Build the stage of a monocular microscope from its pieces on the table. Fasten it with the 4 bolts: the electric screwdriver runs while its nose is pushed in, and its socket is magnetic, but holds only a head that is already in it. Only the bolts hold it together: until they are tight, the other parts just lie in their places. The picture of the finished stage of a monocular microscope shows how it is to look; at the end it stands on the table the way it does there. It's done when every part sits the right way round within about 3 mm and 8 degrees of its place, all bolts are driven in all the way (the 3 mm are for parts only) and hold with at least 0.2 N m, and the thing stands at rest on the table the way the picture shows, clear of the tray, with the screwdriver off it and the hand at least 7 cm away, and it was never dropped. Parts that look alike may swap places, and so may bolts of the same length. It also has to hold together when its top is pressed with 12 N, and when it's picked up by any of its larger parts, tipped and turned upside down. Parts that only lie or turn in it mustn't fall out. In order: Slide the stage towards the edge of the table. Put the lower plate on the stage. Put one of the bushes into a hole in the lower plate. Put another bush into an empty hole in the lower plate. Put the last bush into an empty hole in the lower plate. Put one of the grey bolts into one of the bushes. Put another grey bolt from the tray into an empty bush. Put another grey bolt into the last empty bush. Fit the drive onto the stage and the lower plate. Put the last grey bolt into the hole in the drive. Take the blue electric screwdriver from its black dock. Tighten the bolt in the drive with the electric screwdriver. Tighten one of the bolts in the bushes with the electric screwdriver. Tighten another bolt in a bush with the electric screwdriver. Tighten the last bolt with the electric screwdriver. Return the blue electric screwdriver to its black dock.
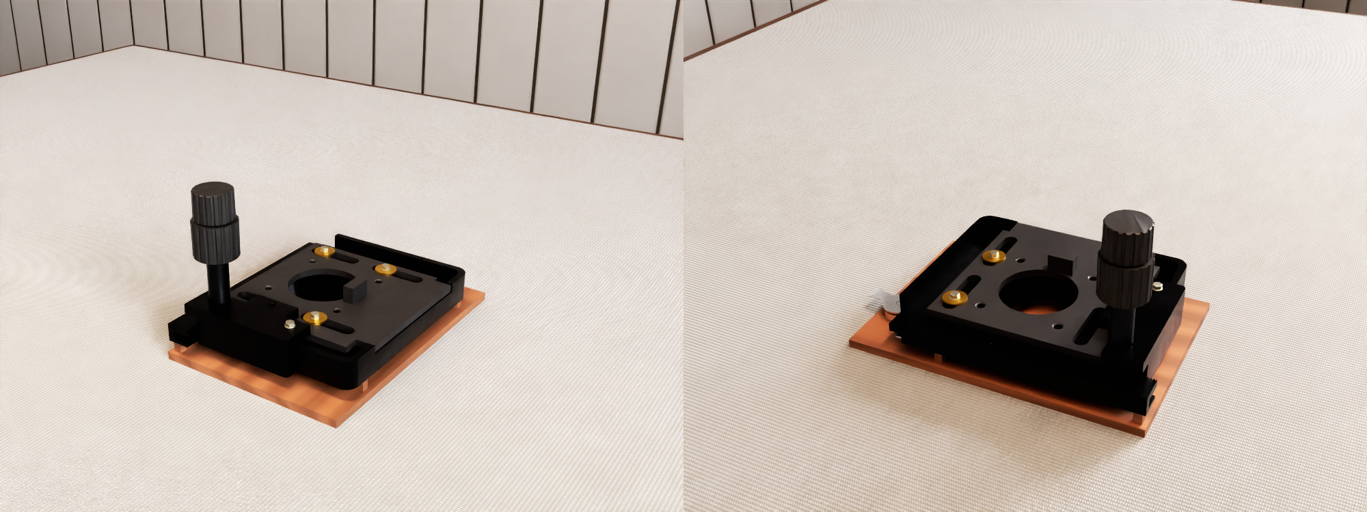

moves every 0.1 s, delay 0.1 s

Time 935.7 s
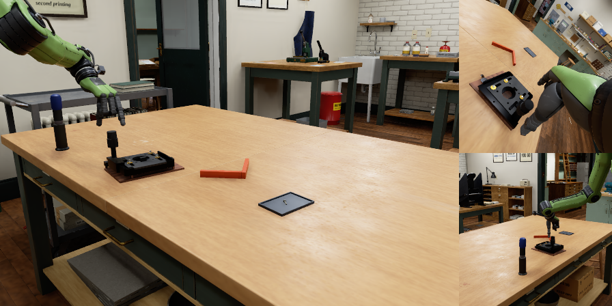C517 R414567528509599489579486440071t515488623i515605624m506543575r490540566e384502478

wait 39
R500500500500499500500t500504501i500499500
R502497500500497500500t500514501i500491501
R505493499500495499500t500516500i500488502
R507488499501490498500t500513496i500484495
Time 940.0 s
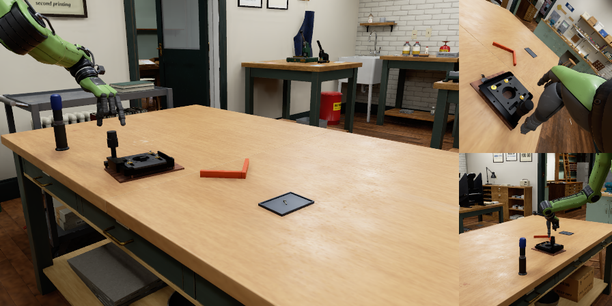C517 R415566528510599489580486442060t515497624i515599625m506544575r490540566e385501477

R509483499501486498500t500510491i500487491
R507480499501484498500t501511484i501487484
R504480499500483498500t501510486i501489487
R501481499500483499500t501511491i501490492
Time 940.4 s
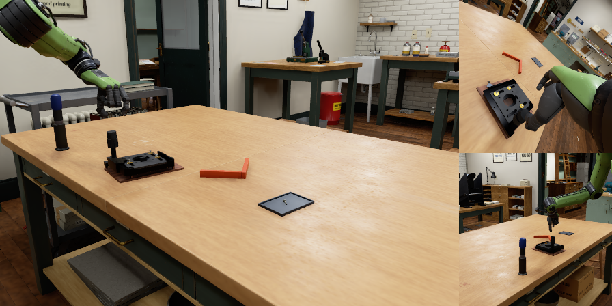C517 R419558528515599493591484462031t516515610i516578610m506544575r490540566e392495469

R499483501499483499500t501511496i501490497
R496484501499483500500t501512499i501488500
R493484501499483500500i502488500
R491486500499485500500i501495500
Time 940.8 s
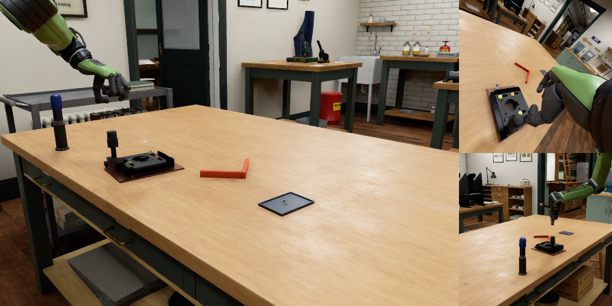C517 R418551528517598496597483484014t517526606i517567608m506543574r490540566e399487464

R491489500498487500500t500503500i500496500
R493493500499491500500t500500501i500498499
R496496501499495500500t500497499i501495498m500500499r500500499
R498498501500498500500t500501498i501493497m500500497r500500497
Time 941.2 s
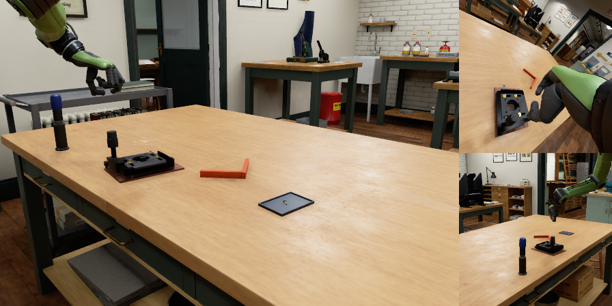C517 R415547528517598497599483501008t517529607i518561607m506543574r490540565e402483461

R499499500500499500500t500505497i501492497m500500497
Rm500500497r500500497
Rt501504499i501498499m500500497r500500497
Rt500500502i499507503m500500502r500500504
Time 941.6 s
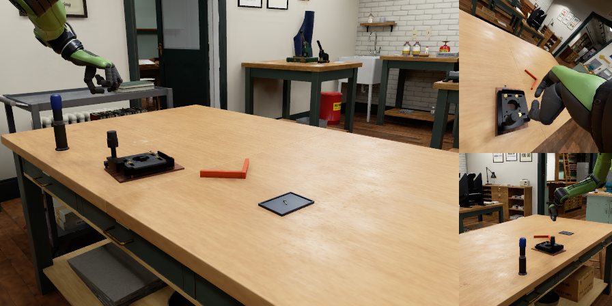C517 R415547528517598497599483502000t517534604i519554605m506543570r490540562e402483461

Rm500500502
Rm500501503
Rm500500502r500500501
Rm500500502
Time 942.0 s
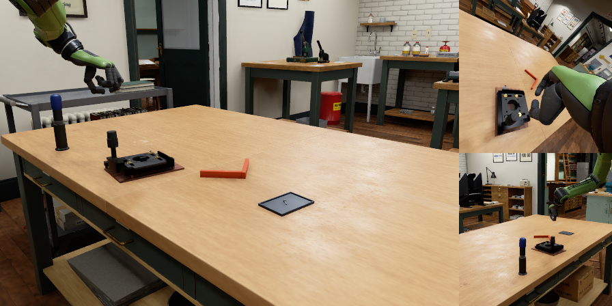C517 R415547528517598497599483502004t517533606i518561608m506544573r490540566e402483461

R499500501 B500500503
R498500504500499501500 B500500510
R496499508500498501500 B500500519
R494497512500497502500 B500500528
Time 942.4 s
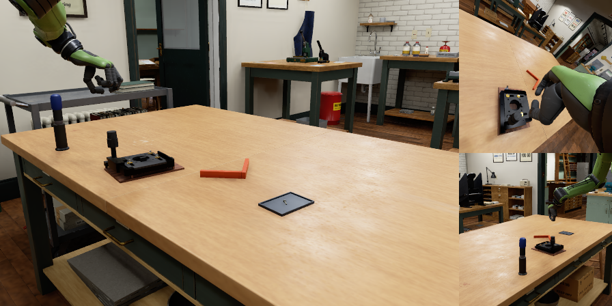C517 R412547533516599497599484506004t517533606i518561608m506543574r490540566e401484465

R492497515500496502500 B500500536
R492497514500496502500 B500500544
R492497513500496502500 B500500551
R492497512500496502500 B500500558
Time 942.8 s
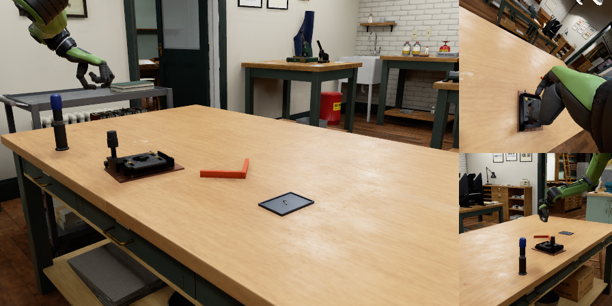C517 R396545555513599500596487526004t517533606i518561608m506543574r490540566e398487480

R491498511500497502500 B500500564
R491498510499497502500 B500500570
R492498508499497501500 B500500574
R493498506500497501500 B500500577
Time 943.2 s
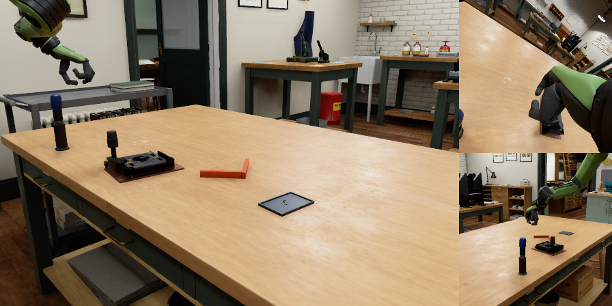C517 R373545575511599502588489547004t517533606i518561608m506543574r490540566e389489502

R493499505500498501500 B500500580
R494499504500498501500 B500500583
R495499502 B500500584
R496499501500499501500 B500500585
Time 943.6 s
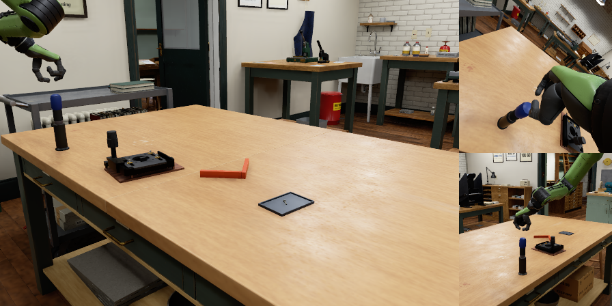C517 R341544592509600504572491569004t517533606i518561608m506543574r490540566e374491524

B500500584
B500500582
R501500500 B500500580
R503500499500501500500 B500500577
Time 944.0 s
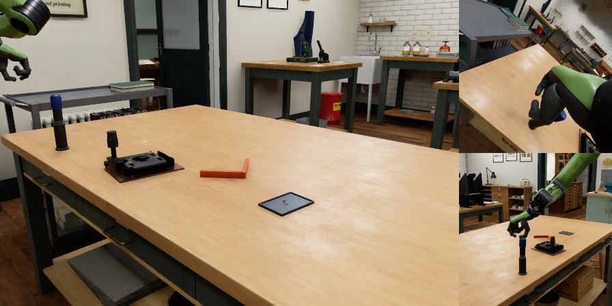C517 R307544599507600506553491584004t517533606i518561608m506543574r490540566e356491541

R505500499 B500500573
R506500499501502499500 B500500567
R508501499501502499500 B500500562
R510502499501503499500 B500500555
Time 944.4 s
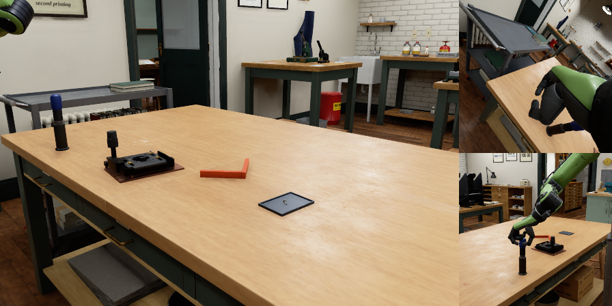C517 R279545598507599509535489593004t517533606i518561608m506543574r490540566e340490552

R512502499501503499500 B500500548
R513501500502503499500 B500500541
R514501501502503500500 B500500533
R514502501502504499500 B500500525
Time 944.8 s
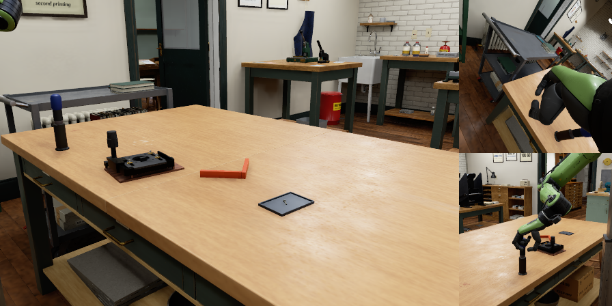C517 R269545596507599511529487595004t517533606i518561608m506543574r490540566e331487558

R515503500502504499500 B500500516
R516503501502504499500
R517503501502504499500 B498500500
R516502500502504499500 B492500495
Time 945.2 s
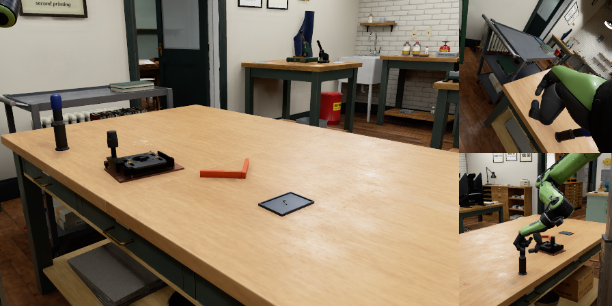C517 R272546596509599514532484593004t517533606i518561608m506543574r490540566e331484560

R513502500502503500500 B485500492
R511501500501502500500 B479500488
R511501499501502500500 B473500484
R509501499501502500500 B466501481
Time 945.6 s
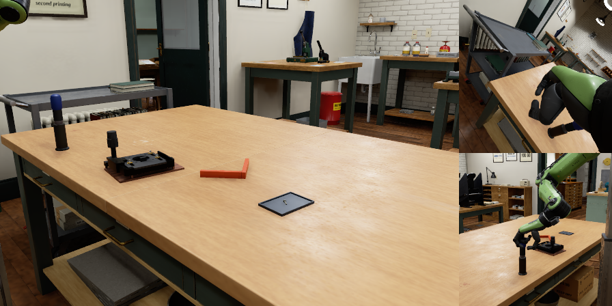C517 R292547594510598515539482590004t517533606i518561608m506543574r490540566e344482556

R508500499 B460501478
R508500499501501500500 B455501476
R507500499501501500500 B450501473
R506501499 B445502470
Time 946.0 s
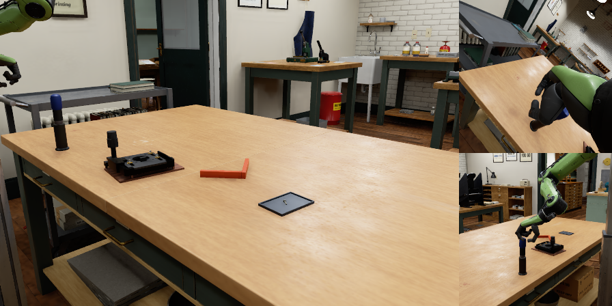C517 R319548588512598515546481587004t517533606i518561608m506543574r490540566e370480546

R506501499501501499500 B440502468
R507501499501502499500 B436502467
R505500499 B433502465
R504500498 B431503462
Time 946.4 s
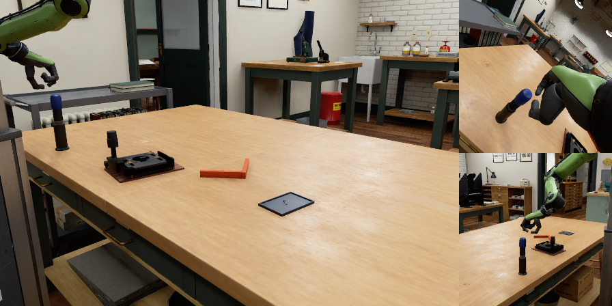C517 R364548573514598514557480579004t517533606i518561608m506543574r490540566e404480528

R504500498 B429503461
R503500499501501500500 B427503462
B425503462
R501499499 B425503460
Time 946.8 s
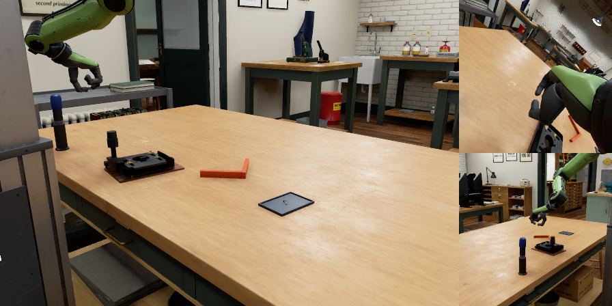C517 R402548555516598513566480572004t517533606i518561608m506543574r490540566e441479503

B426503460
B427503461
B428503462
R498500500 B429503463
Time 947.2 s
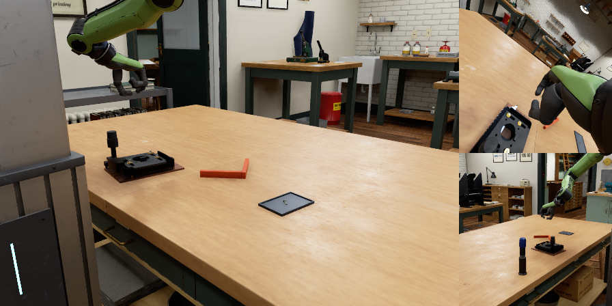C517 R442548529517598511574479564004t517533606i518561608m506543574r490540566e474479474

R498499500 B432502464
R497499501500499500500 B435502466
R496499502 B439502467
R496499502 B443502469
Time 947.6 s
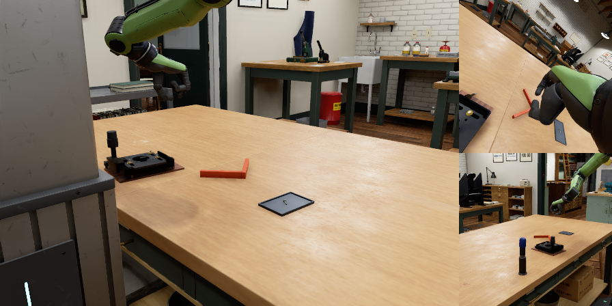C517 R477548500518598509581480555004t517533606i518561608m506543574r490540566e501479445

R495499502499499500500 B448502473
R494499503 B452501475
R494499503 B458501478
R494499503500499501500 B464501480
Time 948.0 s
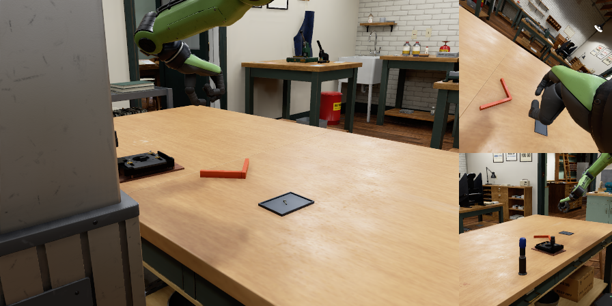C517 R494548483518598507584481551004t517533606i518561608m506543574r490540566e517480422

R494499503 B470501484
R494499505499498500500 B476501488
R493499506499498500500 B482500492
R493499505 B489500495
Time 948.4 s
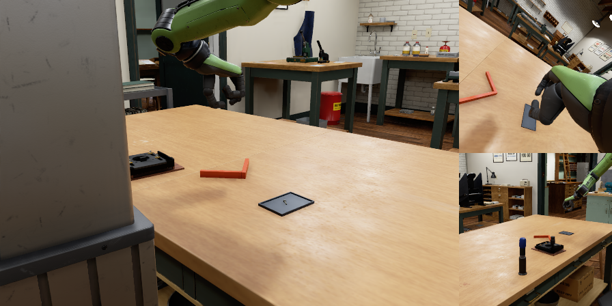C517 R503547473517598506585482550004t517533606i518561608m506543574r490540566e525481410

R493499505499499501500
R495500504
R497500503
R498499501500499500500
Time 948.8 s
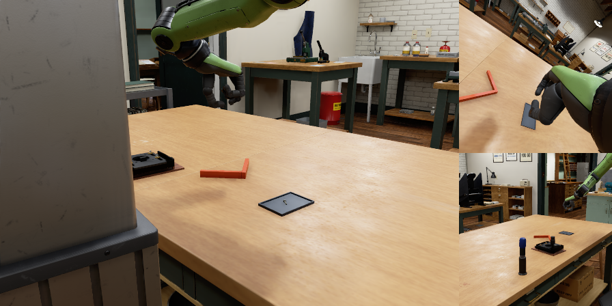C517 R501547473517598506584483551004t517533606i518561608m506543574r490540566e524483409

hold
hold
R500500500
R499500501
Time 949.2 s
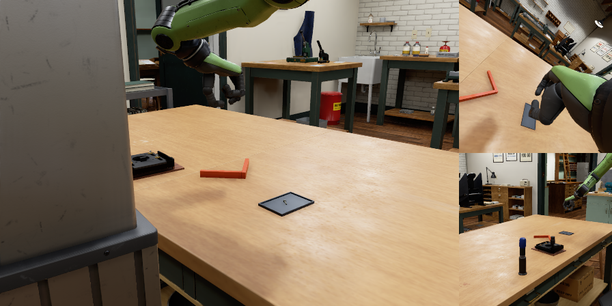C517 R502547473516598506584483551004t517533606i518561608m506543574r490540566e525483409

hold
R499500501
R500500500
hold
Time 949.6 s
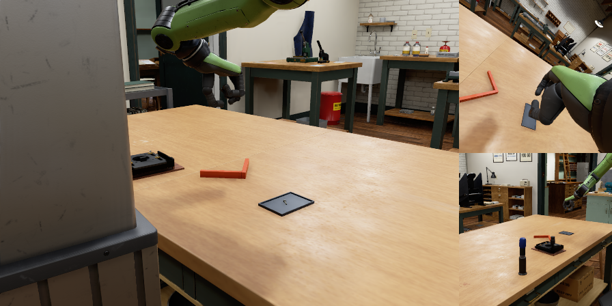C517 R502547473516598506584483551004t517533606i518561608m506543574r490540566e524483409

hold
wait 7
R502504499500501500500
R507512500500502501500
R513523499500504502500
